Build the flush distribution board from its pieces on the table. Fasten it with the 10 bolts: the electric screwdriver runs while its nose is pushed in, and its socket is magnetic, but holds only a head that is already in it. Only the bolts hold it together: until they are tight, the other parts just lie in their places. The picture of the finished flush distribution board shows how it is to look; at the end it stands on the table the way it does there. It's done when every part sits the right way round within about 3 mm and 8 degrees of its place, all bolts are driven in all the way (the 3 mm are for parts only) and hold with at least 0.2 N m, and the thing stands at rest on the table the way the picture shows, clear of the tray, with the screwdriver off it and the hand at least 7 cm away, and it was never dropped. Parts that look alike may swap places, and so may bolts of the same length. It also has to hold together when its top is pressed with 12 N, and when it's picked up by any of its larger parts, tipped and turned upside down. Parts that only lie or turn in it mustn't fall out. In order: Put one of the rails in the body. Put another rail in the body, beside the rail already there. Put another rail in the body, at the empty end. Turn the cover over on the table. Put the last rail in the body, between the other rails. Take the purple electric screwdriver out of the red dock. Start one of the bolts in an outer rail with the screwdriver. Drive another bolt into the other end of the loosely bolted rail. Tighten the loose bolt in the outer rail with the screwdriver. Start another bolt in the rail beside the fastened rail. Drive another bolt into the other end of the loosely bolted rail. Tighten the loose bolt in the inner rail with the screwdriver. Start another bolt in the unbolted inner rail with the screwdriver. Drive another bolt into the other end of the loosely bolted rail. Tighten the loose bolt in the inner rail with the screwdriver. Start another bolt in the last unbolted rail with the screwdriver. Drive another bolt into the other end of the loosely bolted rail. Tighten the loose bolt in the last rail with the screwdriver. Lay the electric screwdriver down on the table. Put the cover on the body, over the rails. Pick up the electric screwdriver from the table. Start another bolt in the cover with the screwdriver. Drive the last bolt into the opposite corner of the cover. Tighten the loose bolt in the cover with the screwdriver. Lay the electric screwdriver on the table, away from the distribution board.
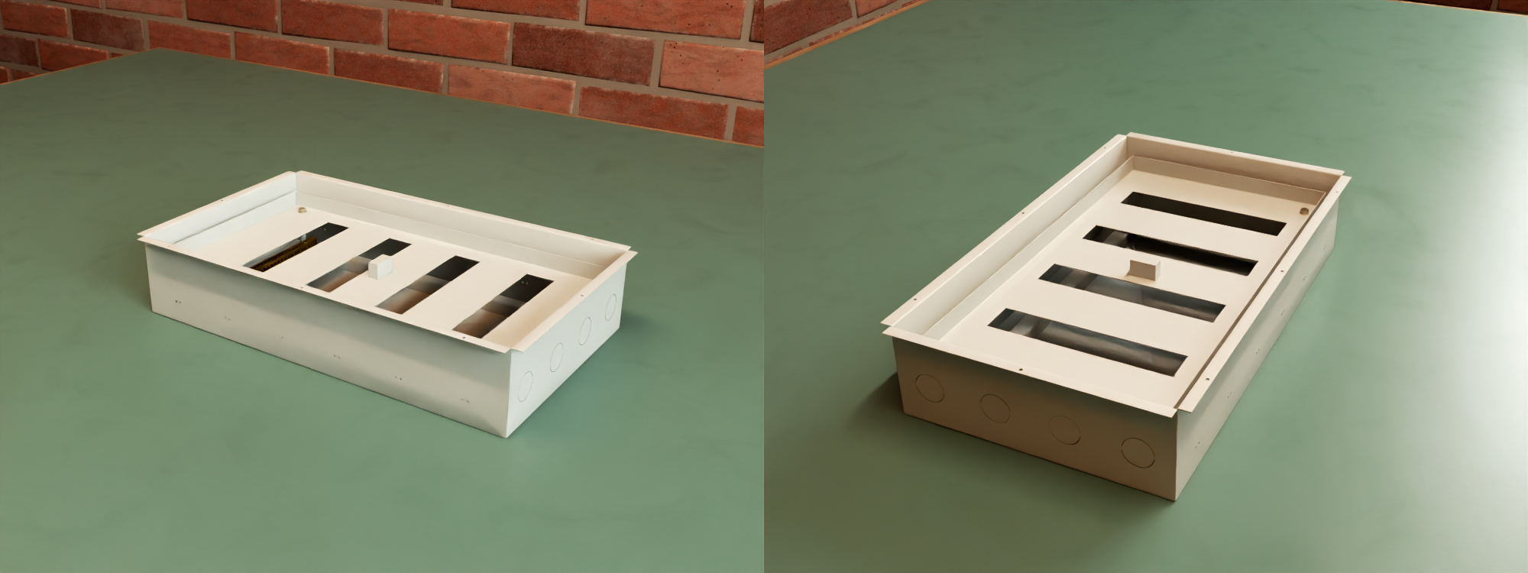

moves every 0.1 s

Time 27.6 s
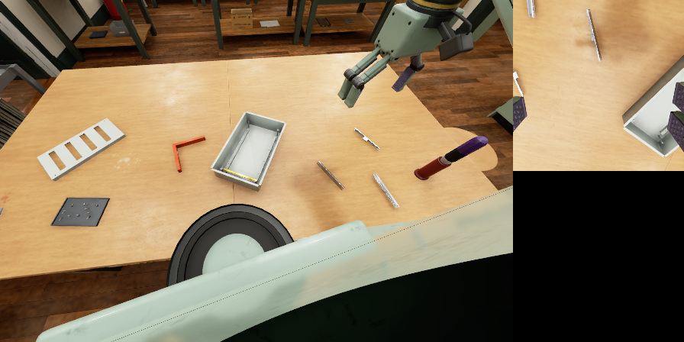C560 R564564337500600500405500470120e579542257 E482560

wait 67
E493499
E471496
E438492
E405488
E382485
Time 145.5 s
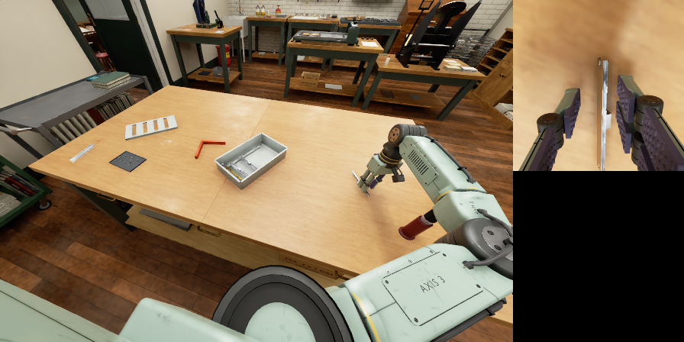C546 R616642363500600500401500488034e593576276 E517547

R502506501
R504502501
R505500501
R506499501
R506498501
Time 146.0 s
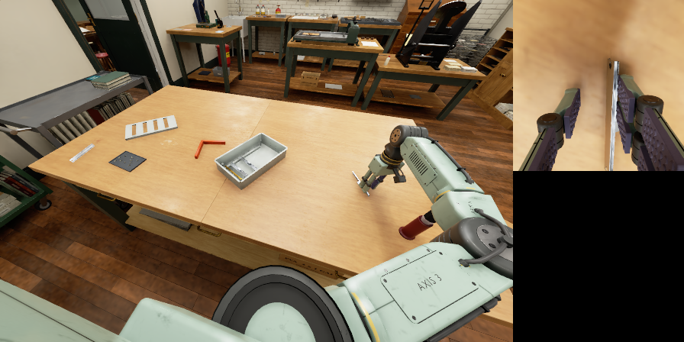C546 R618642364500600500401500488034e593577277 E517547

R506498501
R506498501
R505498501
R505499501
R505499500
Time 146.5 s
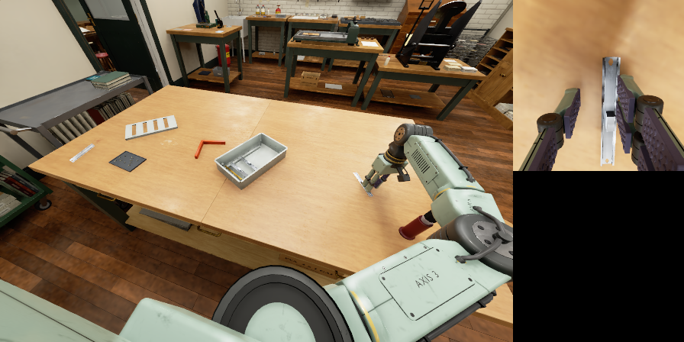C546 R621642364500600500401500488034e592577279 E517547

R504499500
R502498500
R499497500
R496495500
R494495499
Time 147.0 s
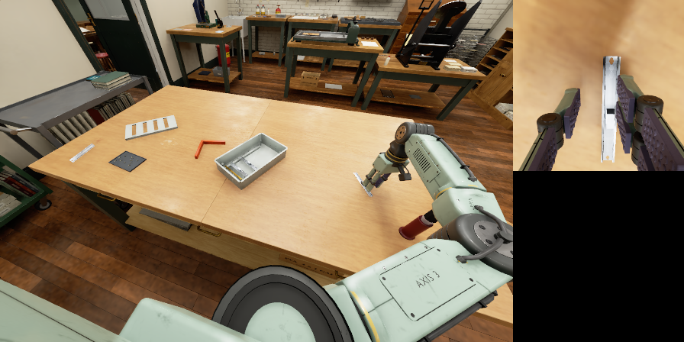C546 R621640364500600500401500488034e592577279 E517547

R493495499
R493497499
R494498500
hold
hold
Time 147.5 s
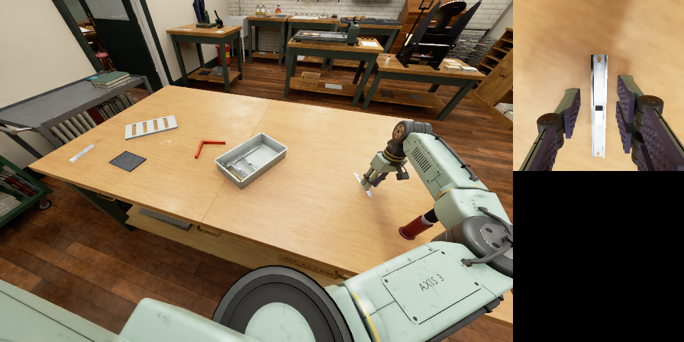C546 R618639364500600500401500488034e593576277 E517547

R500500499
hold
R500500500
R500498500
hold
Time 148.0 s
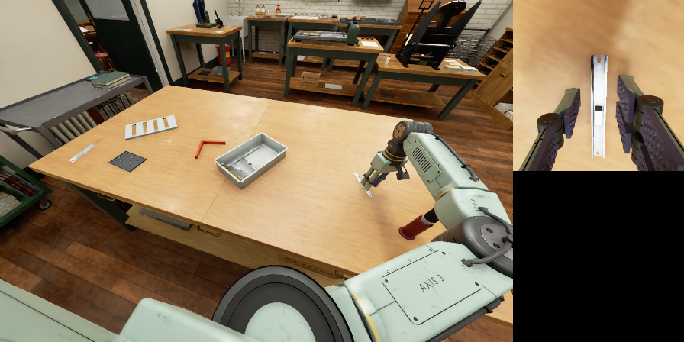C546 R618638364500600500401500488034e593576277 E517547

R500498500
hold
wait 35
R500502500500500500496
R500507501
R500512502
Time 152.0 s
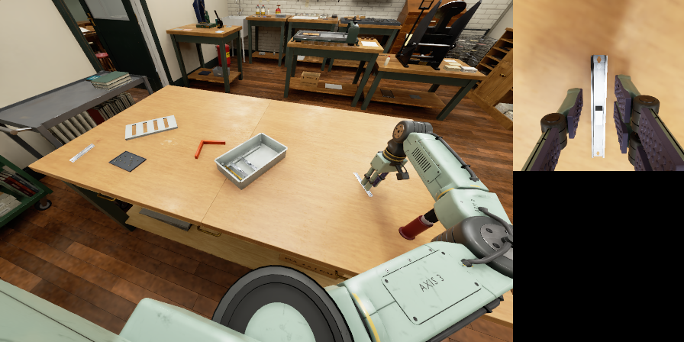C546 R618639364500600500401500488030e593576277 E517547

R499513502
R499511501
hold
hold
hold
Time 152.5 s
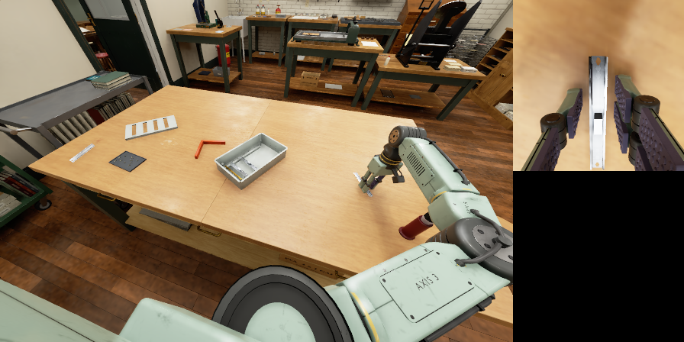C546 R618643364500600500401500488030e593579278 E517547

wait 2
R501501500
R501502500
R500503500
R500503500
R500504500
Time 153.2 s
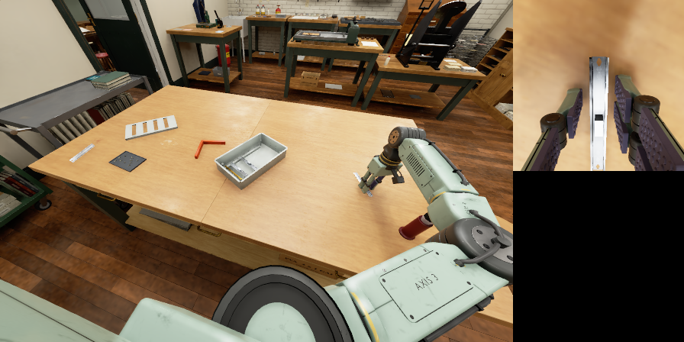C546 R618644364500600500401500488030e593579278 E517547

R500504500
hold
R500499500
hold
hold
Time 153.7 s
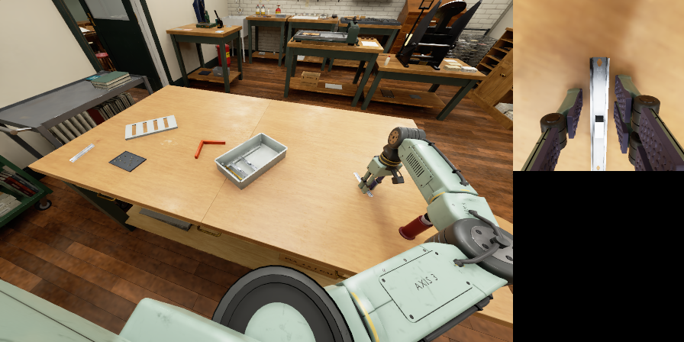C546 R618645364500600500401500488030e593580278 E517547

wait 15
R500499500
R500499500500500500478
hold
hold
hold
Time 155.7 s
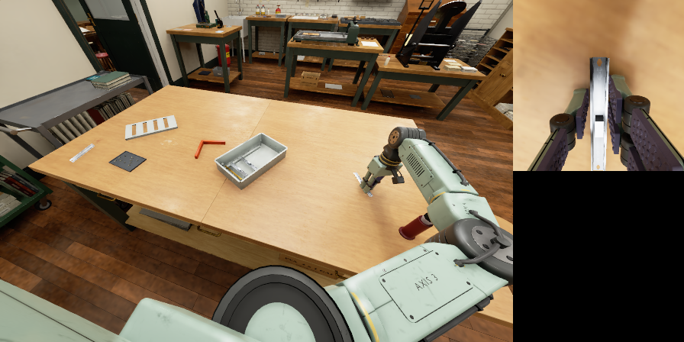C546 R618644364500600500401500488014e593579278 E517547

hold
hold
hold
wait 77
R500499500
R500497500
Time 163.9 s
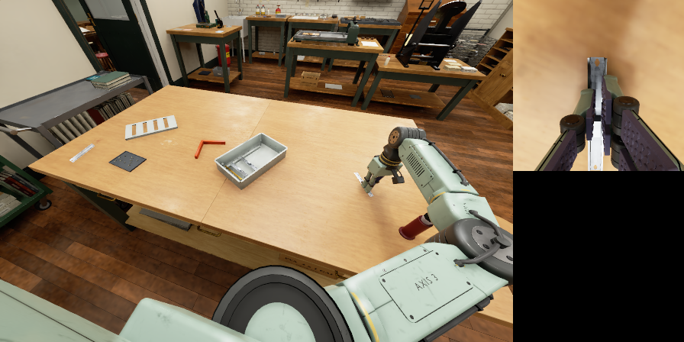C546 R618644364500600500401500488005e592579278 E517547

R500496500500500500525
hold
hold
hold
hold
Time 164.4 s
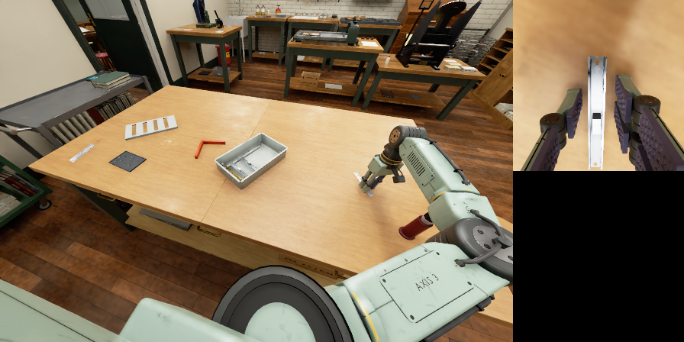C546 R618643364500600500401500488030e593579278 E517547

hold
R501500500
R501500500500501500500
R501500500
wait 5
R500501501
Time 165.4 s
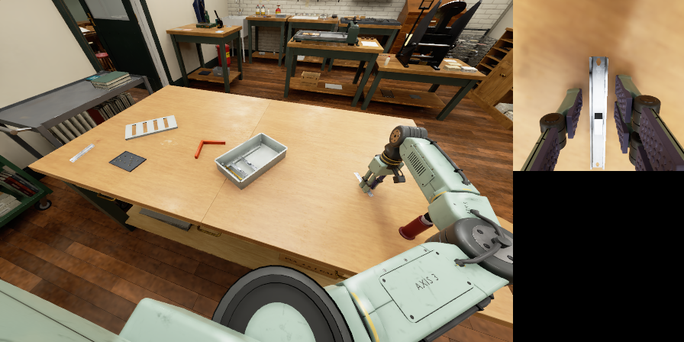C546 R619643364500600500401500489030e592579278 E517547

R500503501
R500504501
R500504500
R500503500
R500502500
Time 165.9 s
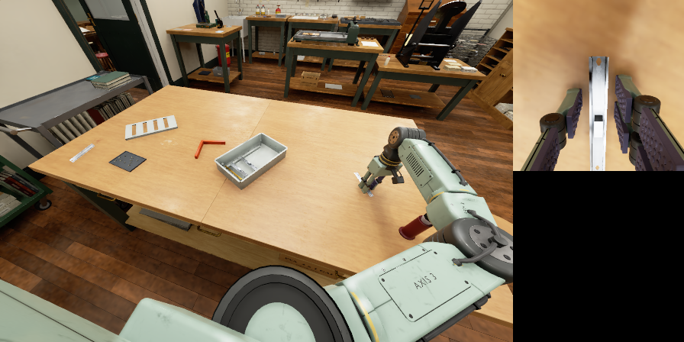C546 R619645365500600500401500489030e592580278 E517547

R500502500
hold
R500500500
R500499500
hold
R500499500
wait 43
R500501500
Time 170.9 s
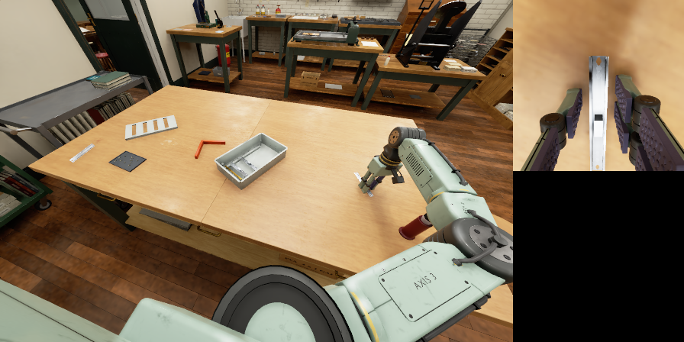C546 R619645365500600500401500489030e592580278 E517547

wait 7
R499501500
hold
hold
hold
hold
hold
R501501500
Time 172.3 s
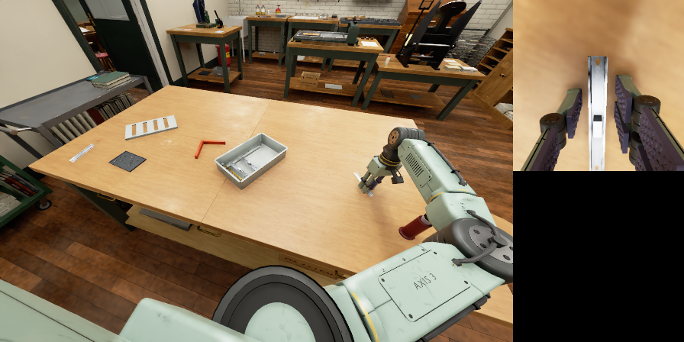C546 R618645365500600500401500489030e592580278 E517547

R501502500
hold
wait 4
R500502500500500500490
R500502500500500500490
R500502500500500500480
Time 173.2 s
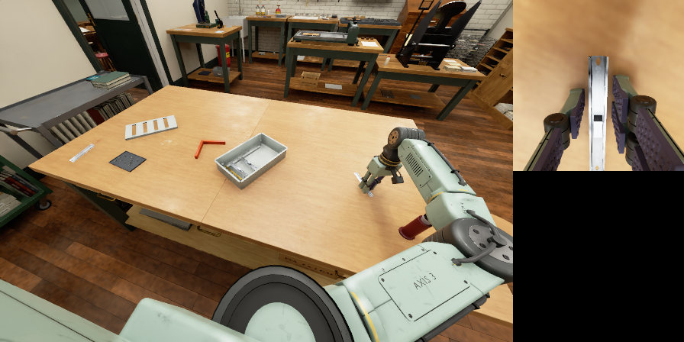C546 R619645365500600500401500489021e592580278 E517547

hold
hold
hold
hold
hold
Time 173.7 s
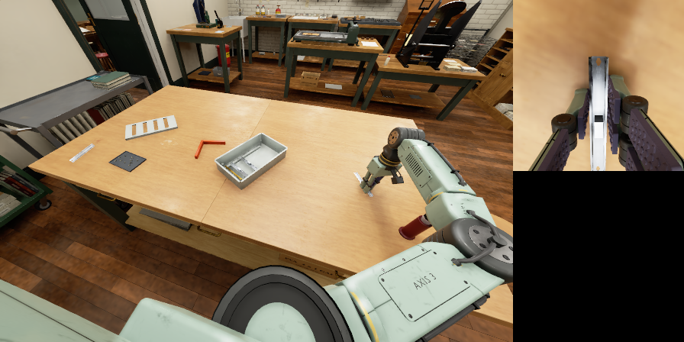C546 R619645365500600500401500489016e592580278 E517547

hold
hold
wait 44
R500496500
R500487500
R499474501
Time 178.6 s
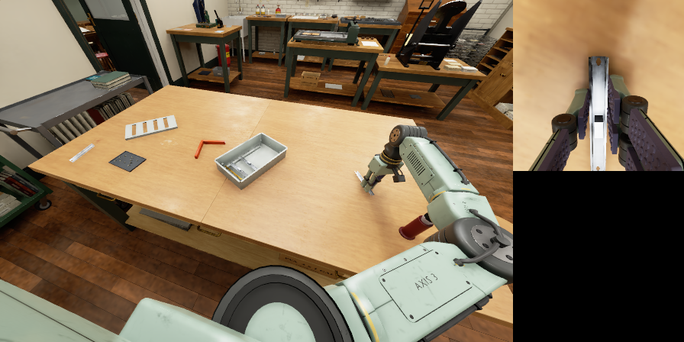C546 R618642364500600500401500489015e592579278 E517547

R496465503
R488463507500498500500e498480504
R479470511500496500500
R469480515500494500500
R459489520500492500500e494493514
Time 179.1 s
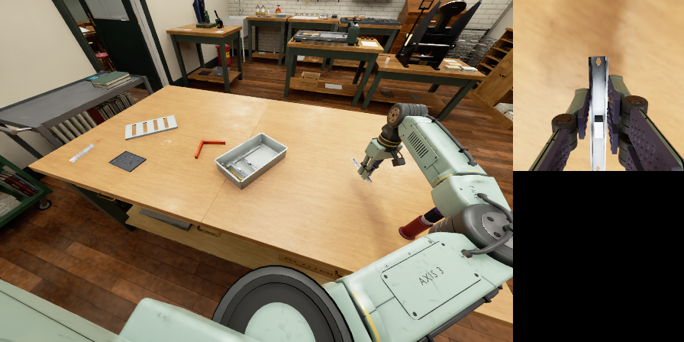C546 R608627370500600500402500482015e591572280 E517547

R452495524499491500500
R452497524499491500500
R450496525500491501500e491497522
R453498524501491501500
R454498525501491501500
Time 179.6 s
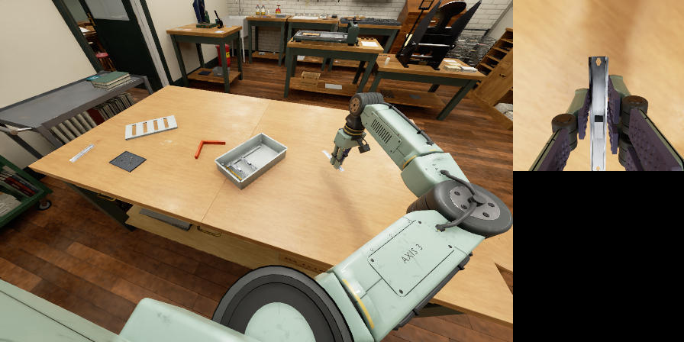C546 R583625383500600500406500466015e587570292 E517547

R453499526500491500500e485499527
R453497525500491500500
R451496524500491500500
R453497523500491500500e480497527
R453497524501491500500
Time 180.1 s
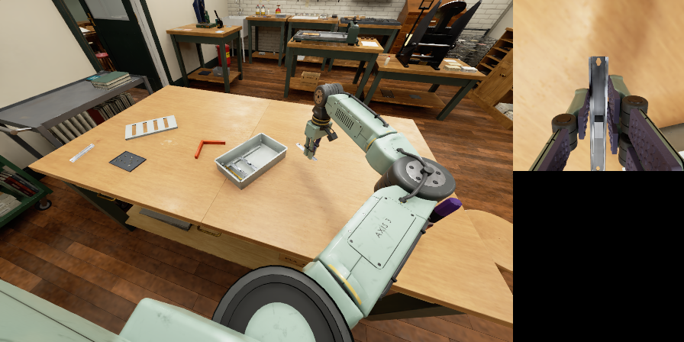C546 R558624396500600499413500451015e577569306 E517547

R453497524501491500500
R452498525500491501500e472499529
R453499524500491500500
R455498524501491500500
R456498523501491500500
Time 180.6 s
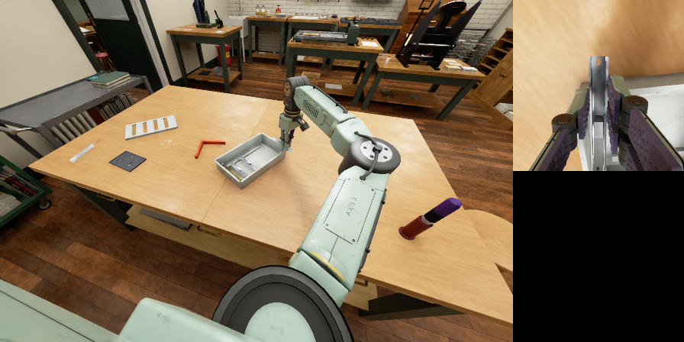C546 R533623409500600500422500437015e562569322 E517547

R459498522501491500500e466498523
R466498518501493500500
R473497514500495500500
R484498508500497500500
R493500503
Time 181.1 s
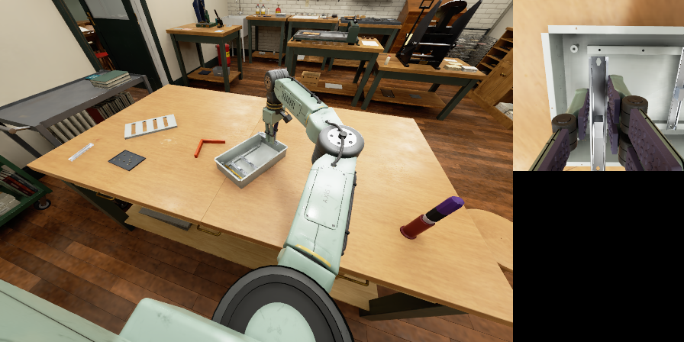C546 R519620416500600500429500430015e547567331 E517547

hold
hold
hold
R500503500
hold
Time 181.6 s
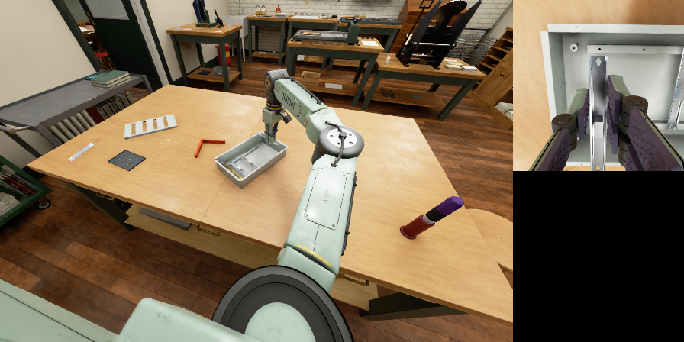C546 R519621416500600500429500430015e547568331 E517547

hold
R500499500
hold
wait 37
R500501500
R500507500
